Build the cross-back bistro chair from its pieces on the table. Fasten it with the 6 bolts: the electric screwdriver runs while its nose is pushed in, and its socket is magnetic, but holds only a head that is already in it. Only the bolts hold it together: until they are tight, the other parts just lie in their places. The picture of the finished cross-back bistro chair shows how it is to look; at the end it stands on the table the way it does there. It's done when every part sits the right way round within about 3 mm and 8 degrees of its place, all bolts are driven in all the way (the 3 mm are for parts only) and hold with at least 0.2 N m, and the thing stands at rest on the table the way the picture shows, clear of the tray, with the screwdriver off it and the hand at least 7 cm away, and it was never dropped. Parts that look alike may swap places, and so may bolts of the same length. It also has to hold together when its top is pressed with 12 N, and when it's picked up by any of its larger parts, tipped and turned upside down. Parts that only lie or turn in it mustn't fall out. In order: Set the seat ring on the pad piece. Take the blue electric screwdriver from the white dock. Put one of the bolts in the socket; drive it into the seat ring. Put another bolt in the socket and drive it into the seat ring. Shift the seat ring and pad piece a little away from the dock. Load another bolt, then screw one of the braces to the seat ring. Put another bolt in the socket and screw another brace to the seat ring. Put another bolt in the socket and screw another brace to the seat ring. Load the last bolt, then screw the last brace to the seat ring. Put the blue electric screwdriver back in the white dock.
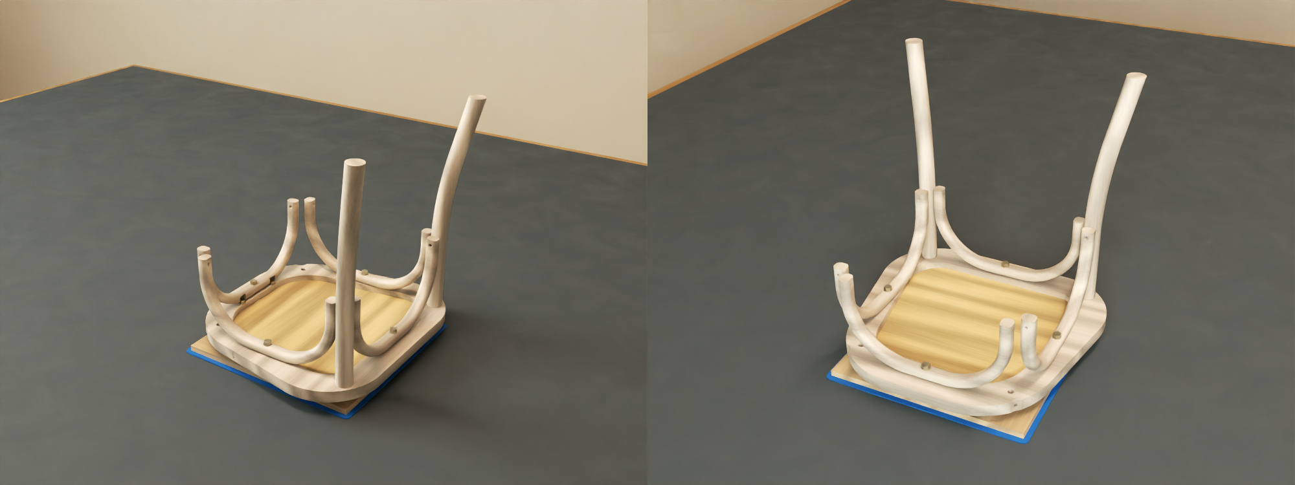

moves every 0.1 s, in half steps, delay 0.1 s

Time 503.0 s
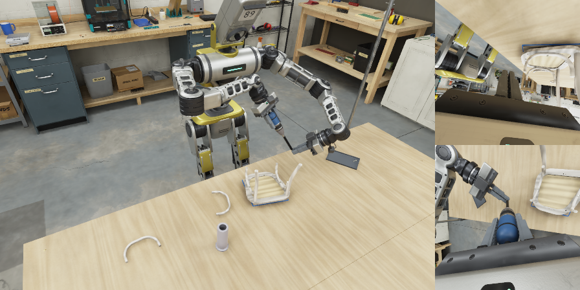C537 R566662507555582488437533430035e480615467 L588695502423562517479500402003e626648564

R499502503481468505500
R501502502506504498500 L497500499501500502500
R500496500530542493500e497514499 L497494499
R500500500549570488500
R500502500560586484500
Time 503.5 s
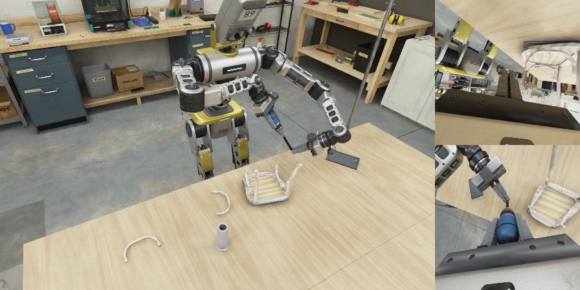C537 R566662507555582488444525421035e481613467 L587695502420558518479500402002e625649563

R500500500564592483500e493548498 L499498498
R500502500564592483500
R500502500562586484500
R501502502558580485500e497546503 L498498501
R501500502541556489500
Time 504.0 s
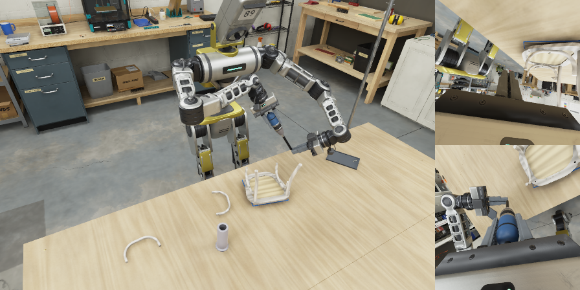C537 R566663507557582488418558507035e480625467 L587695502420558517479500402002e625649563

R503500501519528495500
R503500501496490500500
R503500501472456506500
R501500502459436509500
R501500502455432510500e501462497 L496498500
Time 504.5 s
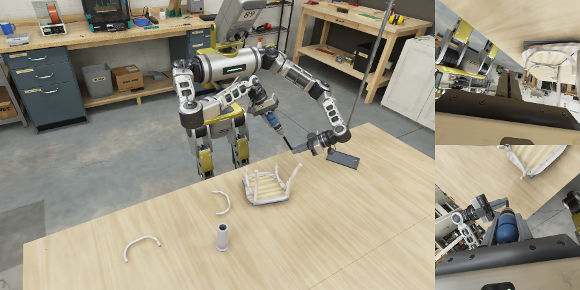C537 R566662507557581488421558522035e480627467 L588695502420558517479500402002e625649563

R501500502461440510500 Le499498498
R503500503470454507500
R503498503482472502500
hold
R503500501500496500500
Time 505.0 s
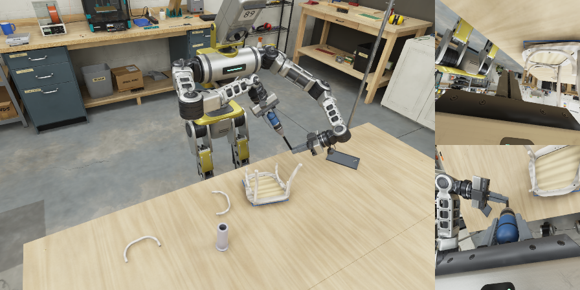C537 R566662507556582488420550467035e480619467 L587695502420558517479500402002e625649563

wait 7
R503502501
hold
hold
hold
hold
hold
hold
L498498501501500502515
L498500501501500502511
L502502499
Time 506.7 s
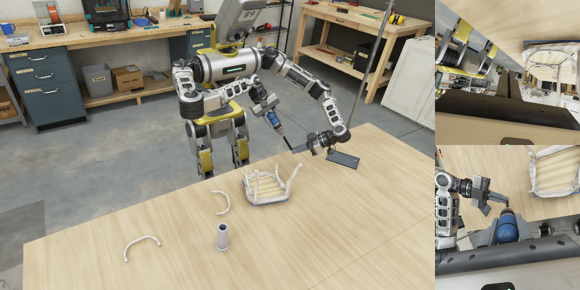C537 R566662507556582488420550466034e480619467 L587695502420558517479500402010e625649563

L510502498
L520498497
L530490493
L530488493
L521490494
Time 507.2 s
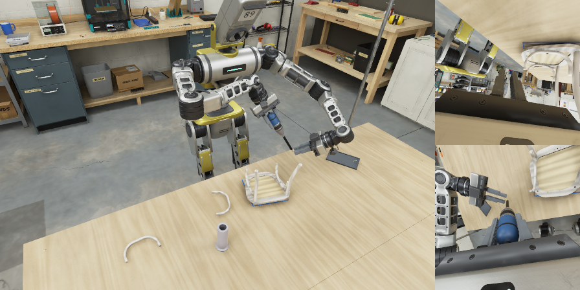C537 R566663507556582489420550466035e480619467 L591694501420557517479500402013e625648562

L514496497
hold
hold
hold
hold
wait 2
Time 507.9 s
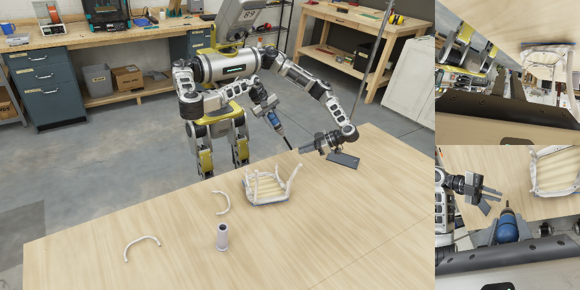C537 R566663507556582489420550466035e480619467 L594693501420557517479500402013e625647561

hold
hold
hold
hold
hold
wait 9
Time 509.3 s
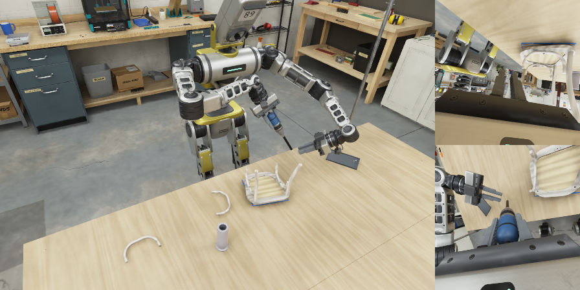C537 R566663507556582489420550466035e480619467 L594693501420557517479500402013e625647561

hold
hold
hold
hold
hold
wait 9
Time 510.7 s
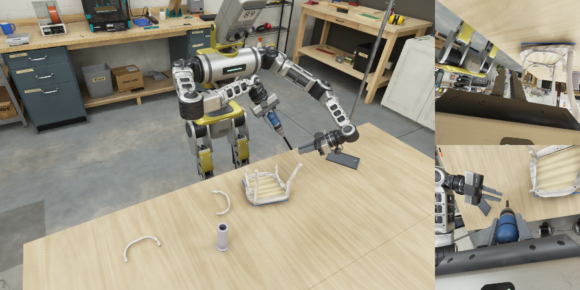C537 R566663507556582489420550466035e480619467 L594693501420557517479500402013e625647561

hold
hold
hold
hold
hold
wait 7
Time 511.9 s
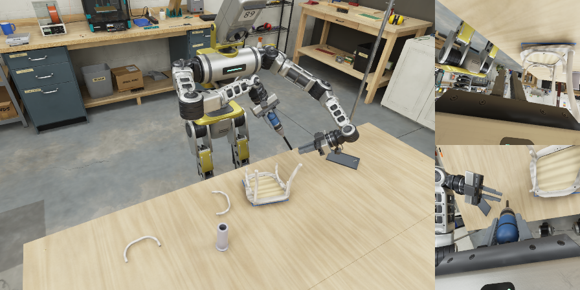C537 R566663507556582489420550466035e480619467 L594693501420557517479500402013e625647561

hold
hold
hold
hold
hold
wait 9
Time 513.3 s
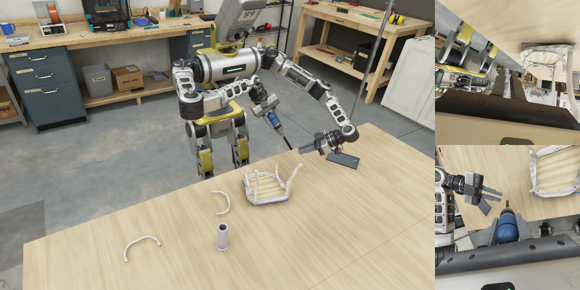C537 R566663507556582489420550466035e480619467 L594693501420557517479500402013e625647561

hold
hold
hold
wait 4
L500500500500500500509
L499494498
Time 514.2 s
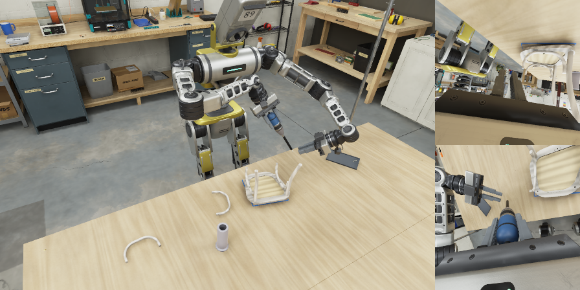C537 R566663507556582489420550466035e480619467 L594693501420557517479500402013e625647561

L499486498500500500540
L497472499500500500540
L498458501500500500533
L499458503
L499470503
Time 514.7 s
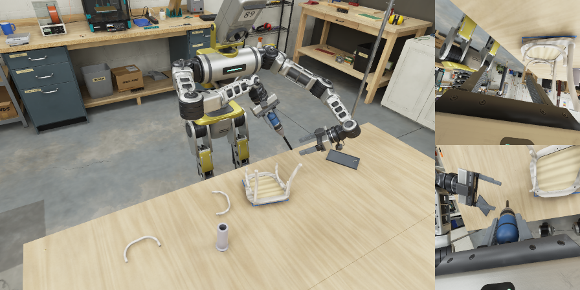C537 R566663507556582489420550466035e480619467 L594686500420557517479500402084e626645561

L501484502
hold
hold
hold
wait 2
B494500500
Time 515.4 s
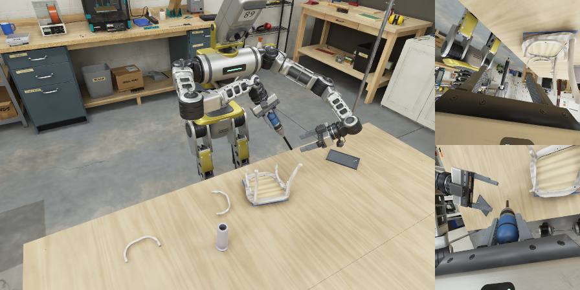C537 R566663507556582489420550466035e480619467 L594683501420557517479500402084e627644562

B480500500
B464500500
B453500500
B452500500
B459500499
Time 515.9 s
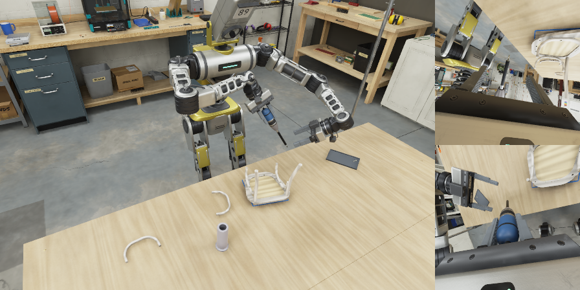C537 R560663519556582489420550466035e474619479 L588683513420557518479500402084e621644574

B473500499
hold
R500500494 L500502494 B501500494
R494500489500502500500 L493502488500504500500 B503500485
R485498488500506500500 L483500483500506500500 B501500475
